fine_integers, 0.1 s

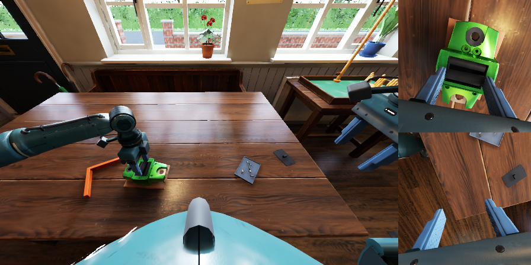R 300 -349 284, 0 0 -100, 100 -7 0, 63. L 398 218 81, -8 0 -100, 100 -5 -8, 59. Base. Head 0 43. Camera 112 0 519, 73 0 -68, 0 -100 0
29954,-34901,28387,-22956,-21413,-75,6336,39807,21783,8050,-22387,-21218,895,5919,0,0,0,-8,7518

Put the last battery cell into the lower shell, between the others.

29957,-34904,28384,-22970,-21392,-78,6336,39934,21809,7634,-22319,-21188,965,4920,-4,11,0,-6,7512
